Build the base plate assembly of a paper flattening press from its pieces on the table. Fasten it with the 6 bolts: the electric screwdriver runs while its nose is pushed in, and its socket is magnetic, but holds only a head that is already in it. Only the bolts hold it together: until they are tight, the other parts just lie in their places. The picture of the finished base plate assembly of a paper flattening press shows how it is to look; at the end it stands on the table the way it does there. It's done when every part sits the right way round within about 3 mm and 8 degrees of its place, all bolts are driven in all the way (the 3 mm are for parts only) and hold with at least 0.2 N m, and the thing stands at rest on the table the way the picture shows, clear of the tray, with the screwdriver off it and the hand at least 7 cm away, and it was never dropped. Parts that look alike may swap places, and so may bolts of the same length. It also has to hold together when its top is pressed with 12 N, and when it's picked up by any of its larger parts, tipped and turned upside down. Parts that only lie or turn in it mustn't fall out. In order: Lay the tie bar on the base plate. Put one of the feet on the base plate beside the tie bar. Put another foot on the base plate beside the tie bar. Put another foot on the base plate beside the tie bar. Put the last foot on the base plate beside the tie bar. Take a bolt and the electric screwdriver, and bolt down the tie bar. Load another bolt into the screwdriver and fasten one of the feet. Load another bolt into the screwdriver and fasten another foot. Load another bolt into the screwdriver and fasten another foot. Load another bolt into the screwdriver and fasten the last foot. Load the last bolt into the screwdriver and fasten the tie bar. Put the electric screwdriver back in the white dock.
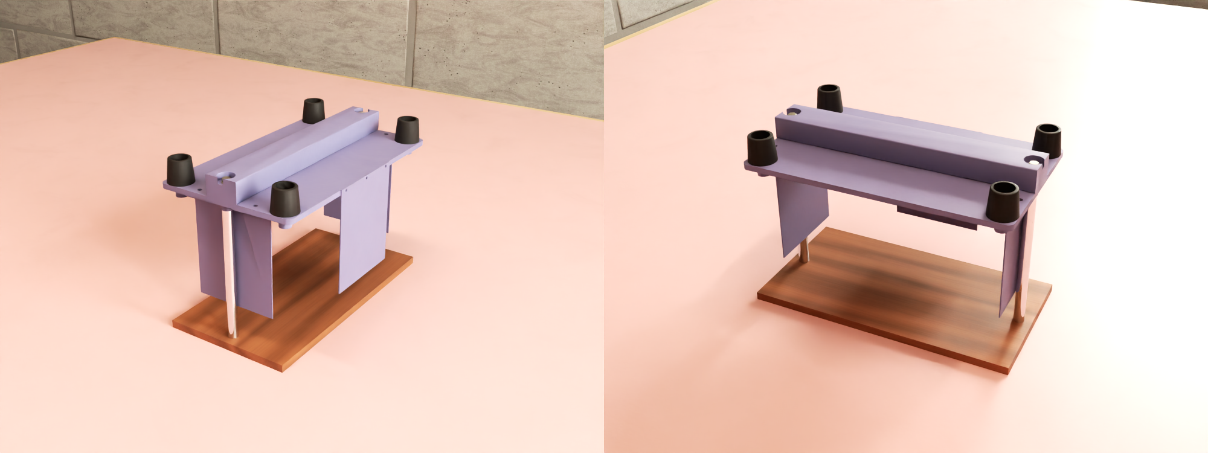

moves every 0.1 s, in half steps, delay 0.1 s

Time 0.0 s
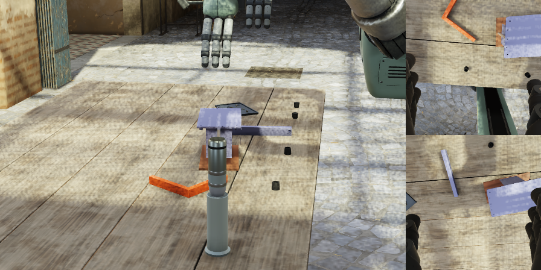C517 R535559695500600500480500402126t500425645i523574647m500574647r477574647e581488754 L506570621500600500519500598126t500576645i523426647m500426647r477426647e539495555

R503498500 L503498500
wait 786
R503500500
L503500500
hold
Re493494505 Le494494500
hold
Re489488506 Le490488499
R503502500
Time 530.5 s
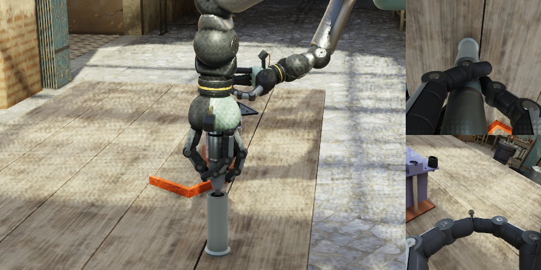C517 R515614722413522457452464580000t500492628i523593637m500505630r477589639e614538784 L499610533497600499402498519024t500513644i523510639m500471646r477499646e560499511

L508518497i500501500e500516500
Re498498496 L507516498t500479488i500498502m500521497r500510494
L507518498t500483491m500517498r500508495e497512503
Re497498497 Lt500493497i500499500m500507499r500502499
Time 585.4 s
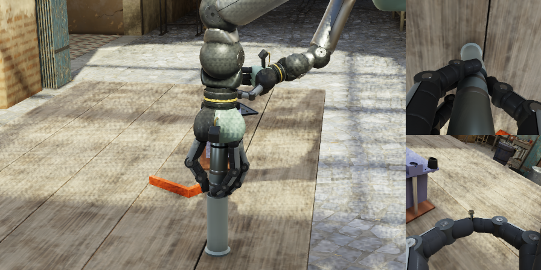C517 R516614722413522457451464580000t500492628i523593637m500505630r477589639e614539784 L501614532496600496402497520025t500521644i523499645m500478646r477492647e562502510

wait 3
R503500500499500501500 L501496499
R500500500496498504500 L503490497
R500502500492494512500 L504478498
R500502500488492522500 L503460500t500479491i500501500m500519493
R501504501484490526500 L504448501i500502499m500521493r500503499
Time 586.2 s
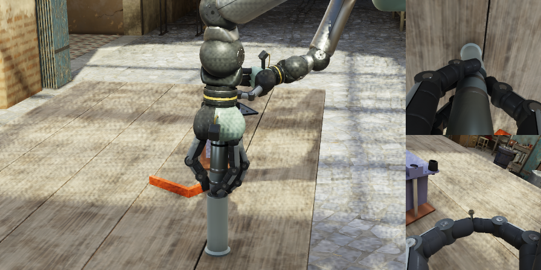C517 R515615722413515453451464580000t500492628i523593637m500505630r477589639e613544782 L502612531496600495402497519025t500519644i523499645m500477646r477503642e564502509

R501504501481486529500 L504440504r500500501
R503504503484488526500 L504440504i500502499m500521492
R503504500489492517500 L505442507r500500499
R501500501495496509500 L504444504r500501499
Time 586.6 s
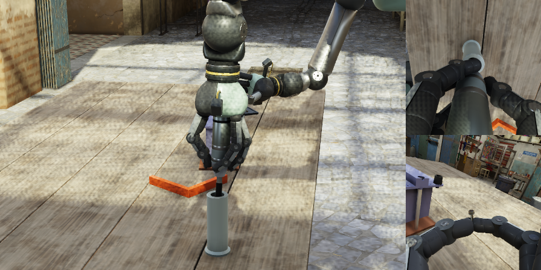C517 R515615722417492445451464580000t500492628i523593637m500505630r477589639e611555774 L502600532495600495402496519024t500519644i523500645m500477647r477503643e569502508

L503442503m500522492
R501498501 L502444504501500501500
L500448508503502506500
L493456513506504514500
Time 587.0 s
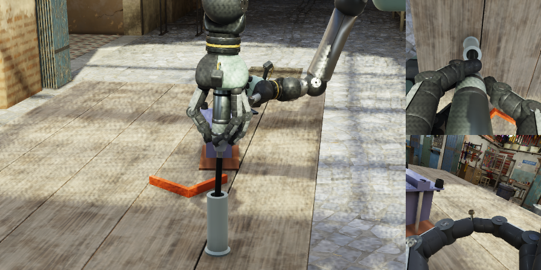C517 R515615722417490445451464580000t500492628i523593637m500505630r477589639e611556773 L502588533494600496402495519024t500519644i523500645m500477647r477503643e572501507

L484462518511506524500
L473468524514510532500
L460470534517514535500
L452474548514516529500
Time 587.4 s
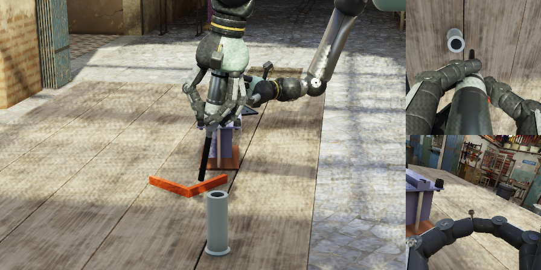C517 R515615722417490445451464580000t500492628i523593637m500505630r477589639e611556773 L497581537476597505406475524024t500519644i523500645m500477647r477503643e582505505

L446476561508518518500
L442480574505520510500
L443484579505520507500r500500501
L449488584504522504500
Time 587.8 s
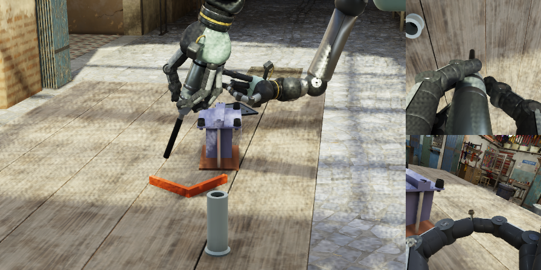C517 R515615722417490445451464580000t500492628i523593637m500505630r477589639e611556773 L484577551466593515414462535024t500519644i523500645m500477647r477503643e572501507

L458488589504522504500r500501500
L465492596507522504500r500501499
L472498594509522503500
L478502594507522501500e438482532
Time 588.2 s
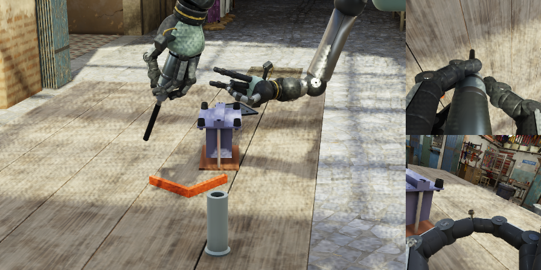C517 R515615722417490445451464580000t500492628i523593637m500505630r477589639e611556773 L475576571467591525422459546024t500519644i523500645m500477647r477503643e558497512

L481504597508520500500
L485504595510520501500
L492510597511520500500
L496512595511520500500
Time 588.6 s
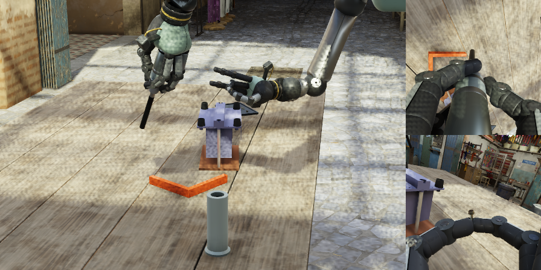C517 R515615722417490445451465580000t500492628i523593637m500505630r477589639e611556773 L470578592472589536430455555024t500518644i523500645m500477647r477503643e545495520

L498514596513520498500e445498544
L499516598513520498500
L508516597511520497500
L518516598513518495500
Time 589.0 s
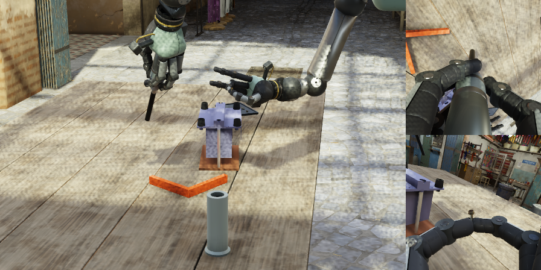C517 R515615722417490445451464580000t500492628i523593637m500505630r477589639e611556773 L470582614480586547438452561024t500518644i523500645m500476647r477503643e534496530

L525512597514518497500
L528512594514518497500e463514542
Re496502499 L529510592514518497500
L530508591515518495500
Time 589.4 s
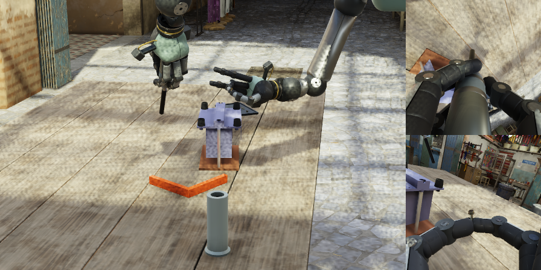C517 R515616722417490445451465580000t500492628i523593637m500505630r477589639e611556774 L475586635490581558445447565024t500518644i523500645m500476647r477503643e525499539

L534506589515518495500m500523491
L541510588517516494500
L546504589518516495500
L547504587517516494500
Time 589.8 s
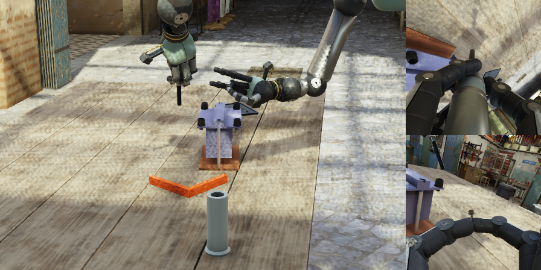C517 R515615722417490445451465580000t500492628i523593637m500505630r477589639e611556773 L483587656501574568451442565024t500518644i523500645m500476647r477503643e520504548

L547498587518516492500t500482492
L551496589519516491500
L553496587521516492500
L554496580520514494500
